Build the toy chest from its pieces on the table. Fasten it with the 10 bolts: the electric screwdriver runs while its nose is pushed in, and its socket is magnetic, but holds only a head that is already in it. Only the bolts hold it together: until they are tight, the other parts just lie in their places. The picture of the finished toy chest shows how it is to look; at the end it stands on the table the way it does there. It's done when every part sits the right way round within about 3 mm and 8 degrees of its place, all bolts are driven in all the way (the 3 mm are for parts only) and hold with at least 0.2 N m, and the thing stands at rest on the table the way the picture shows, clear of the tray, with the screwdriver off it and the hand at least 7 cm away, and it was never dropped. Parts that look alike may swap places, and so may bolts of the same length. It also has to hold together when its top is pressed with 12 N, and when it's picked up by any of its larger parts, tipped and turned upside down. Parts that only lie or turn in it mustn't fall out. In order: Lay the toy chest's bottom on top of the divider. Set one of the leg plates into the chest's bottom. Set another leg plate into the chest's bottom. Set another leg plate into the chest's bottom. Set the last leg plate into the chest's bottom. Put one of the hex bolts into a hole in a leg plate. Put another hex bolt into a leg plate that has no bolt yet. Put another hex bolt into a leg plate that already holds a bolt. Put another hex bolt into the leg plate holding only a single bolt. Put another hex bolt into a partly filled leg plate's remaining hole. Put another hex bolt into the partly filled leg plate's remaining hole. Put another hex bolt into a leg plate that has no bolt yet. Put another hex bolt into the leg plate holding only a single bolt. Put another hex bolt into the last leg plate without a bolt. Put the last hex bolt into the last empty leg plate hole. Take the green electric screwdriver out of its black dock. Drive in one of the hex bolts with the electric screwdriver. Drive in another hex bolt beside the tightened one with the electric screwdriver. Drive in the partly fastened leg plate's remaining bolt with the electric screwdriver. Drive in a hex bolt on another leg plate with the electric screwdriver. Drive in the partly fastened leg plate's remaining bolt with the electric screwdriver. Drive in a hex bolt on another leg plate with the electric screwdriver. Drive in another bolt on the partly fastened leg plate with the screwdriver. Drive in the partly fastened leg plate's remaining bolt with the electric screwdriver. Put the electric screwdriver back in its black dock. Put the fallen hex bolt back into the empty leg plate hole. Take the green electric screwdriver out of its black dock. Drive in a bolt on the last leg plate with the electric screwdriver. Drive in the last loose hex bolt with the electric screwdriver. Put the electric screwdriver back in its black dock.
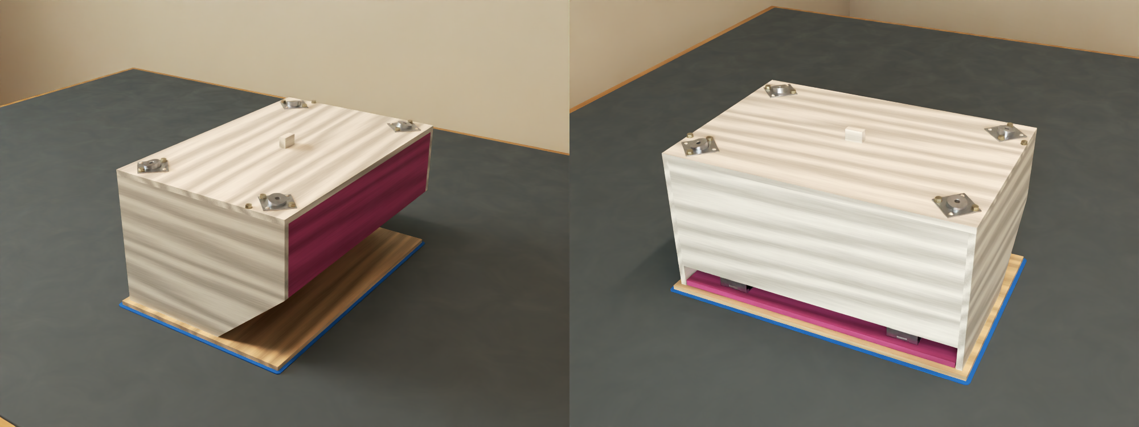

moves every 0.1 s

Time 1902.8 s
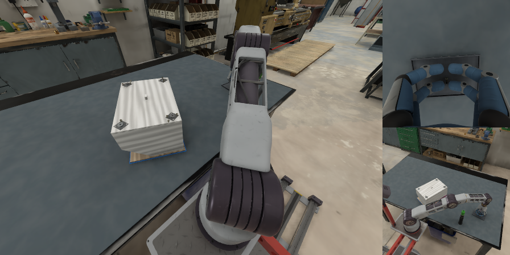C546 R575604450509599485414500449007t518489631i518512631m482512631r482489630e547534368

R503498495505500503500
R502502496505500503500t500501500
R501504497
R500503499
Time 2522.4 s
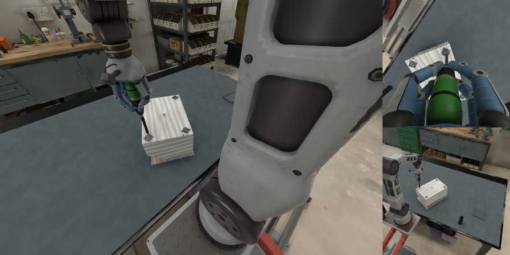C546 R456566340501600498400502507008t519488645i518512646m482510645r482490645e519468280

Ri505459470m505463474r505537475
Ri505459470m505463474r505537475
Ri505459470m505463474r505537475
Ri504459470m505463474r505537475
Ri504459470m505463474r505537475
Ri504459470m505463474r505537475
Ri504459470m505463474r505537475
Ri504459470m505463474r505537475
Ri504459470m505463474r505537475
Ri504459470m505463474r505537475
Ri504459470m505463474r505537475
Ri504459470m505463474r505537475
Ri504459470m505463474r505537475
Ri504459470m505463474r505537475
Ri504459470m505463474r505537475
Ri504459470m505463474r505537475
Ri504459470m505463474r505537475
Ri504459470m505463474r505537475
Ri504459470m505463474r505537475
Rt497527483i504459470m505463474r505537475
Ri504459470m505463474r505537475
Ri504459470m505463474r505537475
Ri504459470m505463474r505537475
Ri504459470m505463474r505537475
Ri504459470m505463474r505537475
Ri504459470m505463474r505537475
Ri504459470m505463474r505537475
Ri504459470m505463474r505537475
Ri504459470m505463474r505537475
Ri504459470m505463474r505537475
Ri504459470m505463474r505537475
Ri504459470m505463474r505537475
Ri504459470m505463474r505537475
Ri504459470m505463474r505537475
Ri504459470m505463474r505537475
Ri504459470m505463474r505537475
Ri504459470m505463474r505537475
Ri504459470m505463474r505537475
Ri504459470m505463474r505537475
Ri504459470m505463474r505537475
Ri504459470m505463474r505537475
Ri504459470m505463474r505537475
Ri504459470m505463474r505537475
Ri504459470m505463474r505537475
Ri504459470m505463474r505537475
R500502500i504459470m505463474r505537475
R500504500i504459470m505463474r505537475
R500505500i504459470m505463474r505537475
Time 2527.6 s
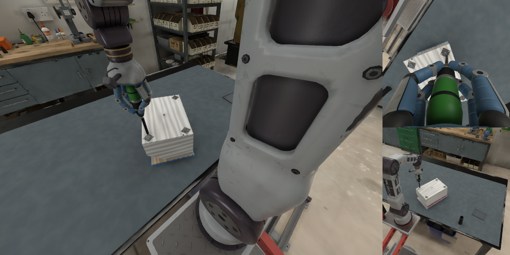C546 R456568340501600498400501507008t519488645i518512645m482510645r482490645e518468281

R501503500i504459470m505463474r505537475
Ri504459470m505463474r505537475
R500504500i504459470m505463474r505537475
R500504500i504459470m505463474r505537475
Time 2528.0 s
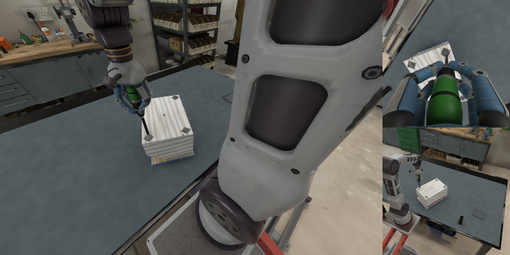C546 R456568340501600498400501507008t519488645i518512645m482510645r482490645e518468281

R500504500i504459470m505463474r505537475
Ri504459470m505463474r505537475
R500503500i504459470m505463474r505537475
R500504500i504459470m505463474r505537475
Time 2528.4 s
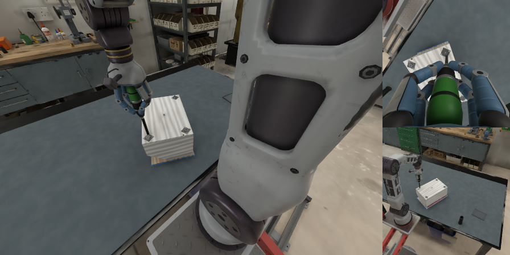C546 R456569340501600498400501507008t519488645i518512645m482510645r482490645e518468281

Ri504459470m505463474r505537475
Ri504459470m505463474r505537475
R500504499i504459470m505463474r505537475
Ri504459470m505463474r505537475
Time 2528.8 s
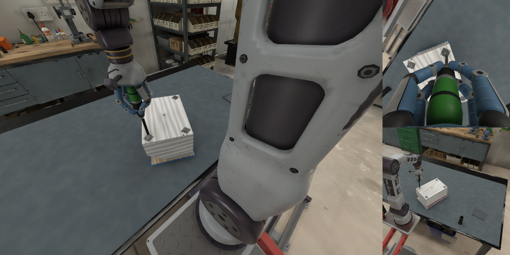C546 R456569340501600498400501507008t519488645i518512645m482510645r482490645e518468281

Ri504459470m505463474r505537475
R501504500i504459470m505463474r505537475
Ri504459470m505463474r505537475
Ri504459470m505463474r505537475
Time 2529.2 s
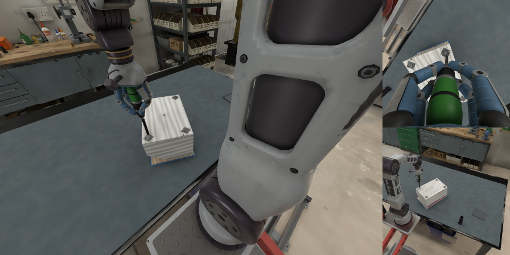C546 R456569340501600498400501507008t519488645i518512645m482510645r482490645e518468281

Ri504459470m505463474r505537475
R500504500i504459470m505463474r505537475
Ri504459470m505463474r505537475
Ri504459470m505463474r505537475
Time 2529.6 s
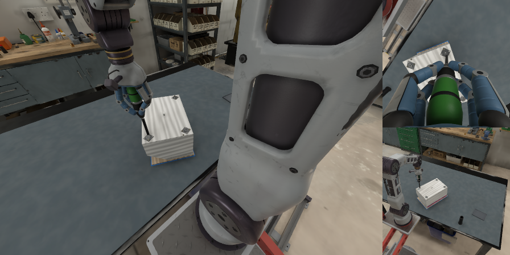C546 R456569340501600498400501507008t519488645i518512645m482510645r482490645e518468281

R500504499i504459470m505463474r505537475
Ri504459470m505463474r505537475
Ri504459470m505463474r505537475
R500504500i504459470m505463474r505537475
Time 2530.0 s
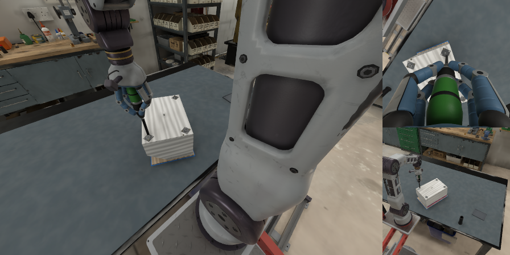C546 R456569340501600498400501507008t519488645i518512645m482510645r482490645e518468281

Ri504459470m505463474r505537475
Ri504459470m505463474r505537475
Ri504459470m505463474r505537475
R500504500i504459470m505463474r505537475
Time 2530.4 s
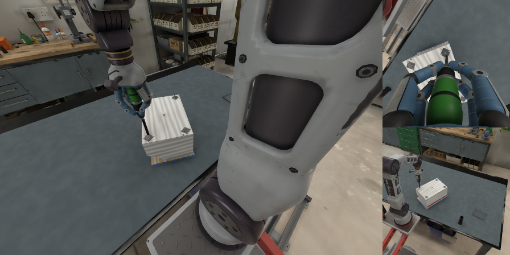C546 R456570340501600498400501507008t519488645i518512645m482510645r482490645e517468282

Ri504459470m505463474r505537475
Ri504459470m505463474r505537475
R501504500i504459470m505463474r505537475
Ri504459470m505463474r505537475
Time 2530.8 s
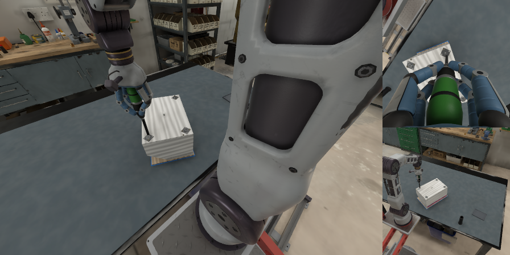C546 R456570340501600498400501507008t519488645i518512645m482510645r482490645e517468282

R500504499i504459470m505463474r505537475
R500504499i504459470m505463474r505537475
Ri504459470m505463474r505537475
R500504500i504459470m505463474r505537475
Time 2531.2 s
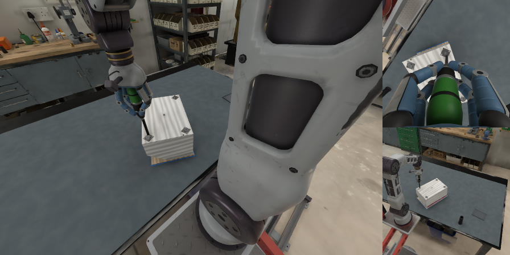C546 R456570340501600498400501507008t519488645i518512645m482510645r482490645e517468282

Ri504459470m505463474r505537475
R500504500i504459470m505463474r505537475
Ri504459470m505463474r505537475
Ri504460471m505462474r505536476
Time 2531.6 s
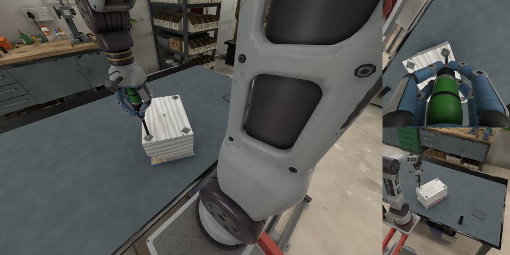C546 R456570340501600498400502507008t519488645i518512645m482510645r482490645e517468282

R501505500t500528484i500460473m500462473r500538473
hold
hold
R500505499
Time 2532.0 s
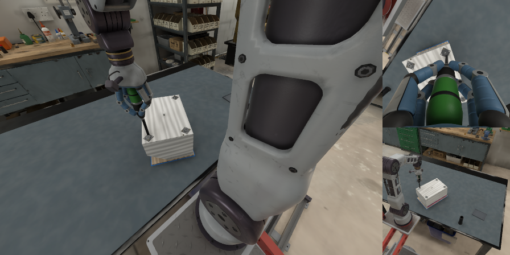C546 R456570340501600498400501507007t520489645i518512646m482509645r482490645e517468282

Rt498526484i500460472
hold
hold
hold
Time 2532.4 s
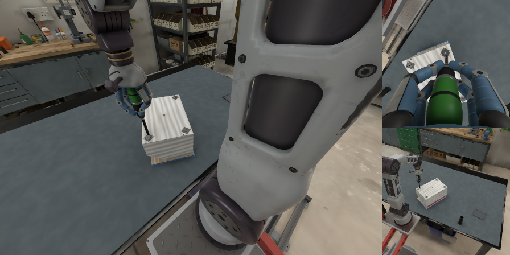C546 R456570340501600498400501507007t520489645i518512645m482509645r482490645e517468282

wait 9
R500503499
R500501499
R500497499r500538472
R501493499
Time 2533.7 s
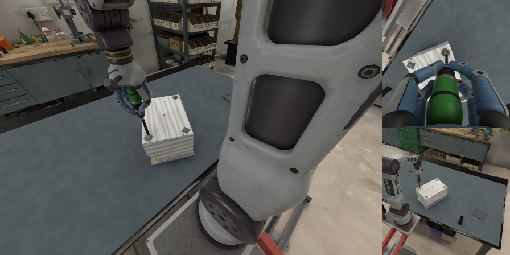C546 R456569340501600498400502507007t520489645i518512646m482509645r482490645e518468281

R502491496
R503487493
R505487490
R506490491
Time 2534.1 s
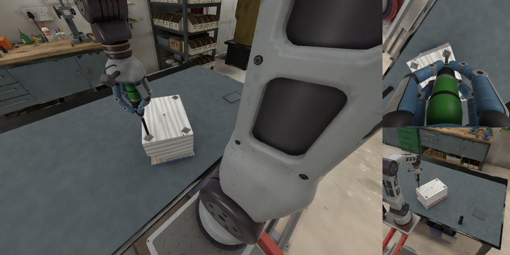C546 R458565337501600498400501507007t520489645i518512646m482509645r482490645e520468279

R505493492
R503496494
hold
hold
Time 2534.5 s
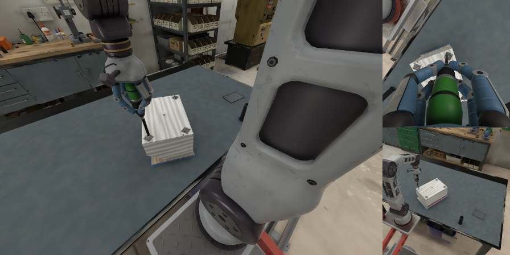C546 R459564335501600498400501507007t520489645i518512646m482509645r482490645e523468276

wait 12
Ri501460472m501463473r501539472
Ri501460472m501463473r501539472
Ri501460472m501463473r501539472
Ri501460472m501463473r501539472
Ri501460472m501463473r501539472
Ri501460472m501463473r501539472
Ri501460472m501463473r501539472
Ri501460472m501463473r501539472
Ri501460472m501463473r501539472
Ri501460472m501463473r501539472
Ri501460472m501463473r501539472
Ri501460472m501463473r501539472
Ri501460472m501463473r501539472
Ri501460472m501463473r501539472
Ri501460472m501463473r501539472
Ri501460472m501463473r501539472
Ri501460472m501463473r501539472
Ri501460472m501463473r501539472
Ri501460472m501463473r501539472
Rt497526485i501460472m501463473r501539472
Ri501460472m501463473r501539472
Ri501460472m501463473r501539472
Ri501460472m501463473r501539472
Ri501460472m501463473r501538472
Ri501460472m501463473r501538472
Ri501460472m501463473r501538472
Ri501460472m501463473r501539472
Ri501460472m501463473r501539472
Ri501460472m501463473r501538472
Ri501460472m501463473r501538472
Ri501460472m501463473r501538472
Ri501460472m501463473r501539472
Ri501460472m501463473r501539472
Ri501460472m501463473r501538472
Ri501460472m501463473r501538472
Ri501460472m501463473r501538472
Ri501460472m501463473r501538472
Ri501460472m501463473r501538472
Ri501460472m501463473r501538472
Ri501460472m501463473r501539472
Ri501460472m501463473r501539472
Ri501460472m501463473r501538472
Ri501460472m501463473r501538472
Ri501460472m501463473r501538472
Ri501460472m501463473r501538472
Ri501460472m501463473r501538472
Ri501460472m501463473r501538472
Ri501460472m501463473r501538472
Ri501460472m501463473r501538472
Ri501460472m501463473r501538472
Ri501460472m501463473r501538472
Ri501460472m501463473r501538472
Ri501460472m501463473r501538472
Ri501460472m501463473r501538472
Ri501460472m501463473r501538472
Ri501460472m501463473r501538472
Ri501460472m501463473r501538472
Ri501460472m501463473r501538472
Ri501460472m501463473r501538472
Ri501460472m501463473r501538472
R500499499i501460472m501463473r501538472
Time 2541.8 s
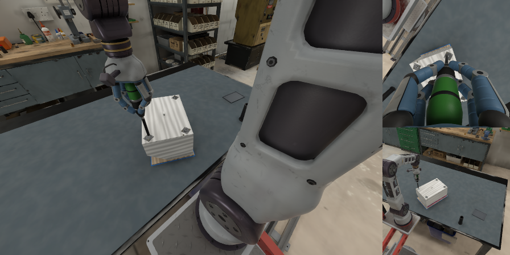C546 R459564335501600498400502507007t520489645i518512646m482509645r482490645e523468276

R500499498i501460471m501463472r501538472
R500500496i501460471m501463472r501538472
R499502493i501460472m501463473r501538472
R499503492i501460472m501463473r501538472
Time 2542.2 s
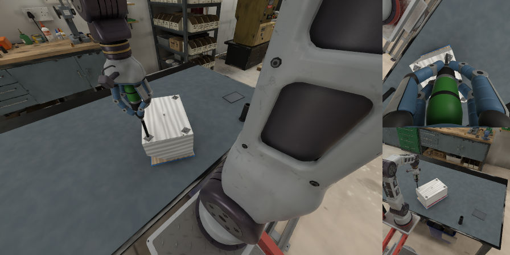C546 R458564333501600498400501507007t520489645i518512646m482509645r482490645e523468276

R500503494i501460472m501463473r501538472
R500501497i501460472m501463473r501538472
Ri501460471m501463472r501538472
Ri501460471m501463472r501538472
Ri501460472m501463473r501538472
Ri501460472m501463473r501538472
Ri501460472m501463473r501538472
Ri501460472m501463473r501538472
Ri501460471m501463472r501538472
Ri501460471m501463472r501538472
Ri501460472m501463473r501538472
Ri501460472m501463473r501538472
Ri501460472m501463473r501538472
Ri501460471m501463472r501538472
Ri501460471m501463472r501538472
Ri501460472m501463473r501538472
Ri501460472m501463473r501538472
Ri501460472m501463473r501538472
Ri501460471m501463472r501538472
Ri501460471m501463472r501538472
Ri501460472m501463473r501538472
Ri501460472m501463473r501539472
Ri501460472m501463473r501538472
Ri501460471m501463472r501538472
Ri501460471m501463472r501538472
Ri501460472m501463473r501538472
Ri501460472m501463473r501539472
Ri501460472m501463473r501539472
Ri501460471m501463472r501538472
Ri501460471m501463472r501538472
Ri501460472m501463473r501538472
Ri501460472m501463473r501539472
Ri501460472m501463473r501539472
Ri501460472m501463473r501538472
Ri501460471m501463472r501538472
Ri501460471m501463472r501538472
Ri501460472m501463473r501539472
Ri501460472m501463473r501539472
Ri501460472m501463473r501538472
Ri501460472m501463473r501538472
Ri501460472m501463473r501538472
Ri501460471m501463472r501539472
Ri501460471m501463472r501539472
Ri501460472m501463473r501538472
Ri501460472m501463473r501538472
Ri501460472m501463473r501539472
Ri501460472m501463473r501539472
Ri501460472m501463473r501538472
Ri501460472m501463473r501538472
Ri501460472m501463473r501538472
Ri501460472m501463473r501539472
Ri501460472m501463473r501539472
Ri501460472m501463473r501538472
Ri501460472m501463473r501538472
Ri501460472m501463473r501538472
Ri501460471m501463473r501539472
Ri501460471m501463473r501539472
Ri501460472m501463473r501539472
Ri501460472m501463473r501538472
Ri501460472m501463473r501538472
Ri501460472m501463473r501539472
Ri501460471m501463473r501539472
Ri501460472m501463473r501539472
Ri501460472m502463473r501538472
Ri501460472m502463473r501538472
Ri501460472m502463473r501539472
Ri502460471m502463473r502539472
Ri502460472m502463473r502539472
Ri502460472m502463473r502538472
Ri502460472m502463473r502538472
Ri502460471m502463473r502539472
Ri502460471m502463473r502539472
Ri502460472m502463473r502539472
Ri502460472m502463473r502538472
Ri502460472m502463473r502538472
Ri502460471m502463473r502539472
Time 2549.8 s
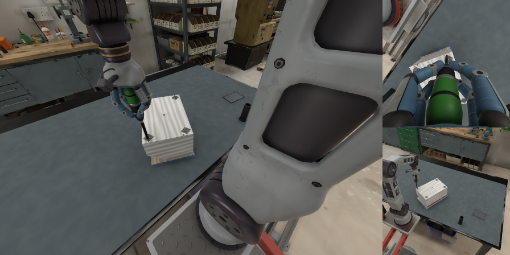C546 R458565332501600498400501507007t520489645i518512646m482509645r482490645e524468275

Ri502460471m502463473r502539472
Ri502460472m502463473r502539472
Ri502460472m502463473r502538472
Ri502460472m502463473r502538472
Ri502460471m502463473r502539472
Ri502460471m502463473r502539472
Ri502460472m502463473r502539472
Ri502460472m502463473r502539472
Ri502460472m502463473r502538472
Ri502460472m502463473r502538472
Ri502460471m502463473r502539472
Ri502460471m502463473r502539472
Ri502460471m502463473r502539472
Ri502460472m502463473r502539472
Ri502460472m502463473r502539472
Ri502460472m502463473r502539472
Ri502460471m502463473r502539472
Ri502460471m502463473r502539472
Ri502460472m502463473r502539472
Ri502460472m502463473r502539472
Ri502460472m502463473r502539472
Ri502460471m502463473r502539472
Ri502460471m502463473r502539472
Ri502460472m502463473r502539472
Ri502460472m502463473r502539472
Ri502460472m502463473r502539472
R500501501501500501500i502460471m502463473r502539472
R501501501i502460471m502463473r502539472
R501501500i502460472m502463473r502539472
Ri502460472m502463473r502539472
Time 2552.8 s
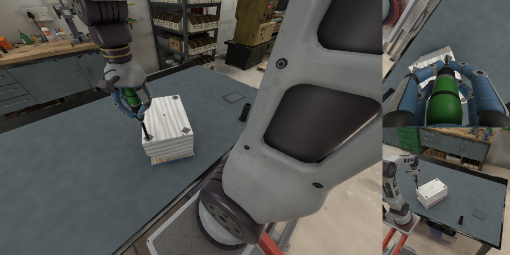C546 R459566332500600499400501507007t520489645i518512646m482509645r482490645e524468275

Ri502460472m502463473r502539472
Ri502460471m502463473r502539472
Ri502460471m502463473r502539472
Ri502460472m502463473r502539472
Ri502460472m502463473r502539472
Ri502460472m502463473r502539472
Ri502460471m502463473r502539472
Ri502460471m502463473r502539472
Ri502460472m502463473r502539472
Ri502460472m502463473r502539472
Ri502460472m502463473r502539472
Ri502460471m502463473r502539472
Ri502460471m502463473r502539472
Ri502460472m502463473r502539472
Ri502460472m502463473r502539472
Ri502460472m502463473r502539472
Ri502460471m502463473r502539472
Ri502460471m502463473r502539472
Ri502460472m502463473r502539472
Ri502460472m502463473r502539472
Ri502460472m502463473r502539472
Ri502460471m502463473r502539472
Ri502460471m502463473r502539472
Ri502460472m502463473r502539472
Ri502460472m502463473r502539472
Ri502460472m502463473r502539472
Ri502460471m502463473r502539472
Ri502460471m502463473r502539472
Ri502460472m502463473r502539472
Ri502460472m502463473r502539472
Ri502460472m502463473r502539472
Ri502460471m502463473r502539472
Ri502460471m502463473r502539472
Ri502460472m502463473r502539472
Ri502460472m502463473r502539472
Ri502460472m502463473r502539472
Ri502460471m502463473r502539472
Ri502460471m502463473r502539472
Ri502460472m502463473r502539472
Ri502460472m502463473r502539472
Ri502460472m502463473r502539472
Ri502460471m502463473r502539472
Ri502460471m502463473r502539472
Ri502460472m502463473r502539472
R500501500i502460472m502463473r502539472
R500503500i502460472m502463473r502539472
R500504500i502459471m502463473r502539472
